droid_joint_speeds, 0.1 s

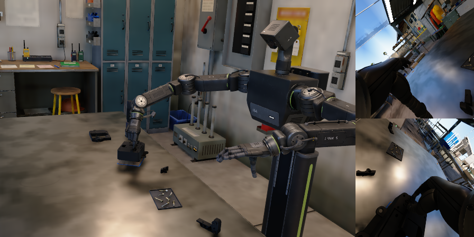R joints 80 46 -97 58 125 -49 -61, 631 -290 108, 2 1 -100, 56 83 2, 9, tips 12 25 104, 12 56 105, 5 38 52, -9 36 47, -18 35 43. L joints 62 87 -67 107 92 -23 -5, 543 371 258, 39 -16 -90, -84 34 -43, 81, tips 12 28 93, 18 -106 93, 3 -106 95, -10 -106 92, -25 -102 73. Torso joints 711. Base. Camera 1172 1163 699, -45 -85 -28, -89 45 6

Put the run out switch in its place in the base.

[-0.01, -0.02, 0.01, -0.03, 0.01, -0.01, -0.02, 1.00, 0.000, 0.000, 0.000, 0.000, 0.000, 0.000, 0.000, 0.000, 0.000, 0.000, 0.000, 0.000, 0.000, 0.000, 0.000, 0.00, 0.00, 0.00, 0.00, 0.00, 0.00, 0.00, 0.00, 0.000, 0.000, 0.000, 0.000, 0.000, 0.000, 0.000, 0.000, 0.000, 0.000, 0.000, 0.000, 0.000, 0.000, 0.000, 0.000, 0.000, 0.000, 0.00]
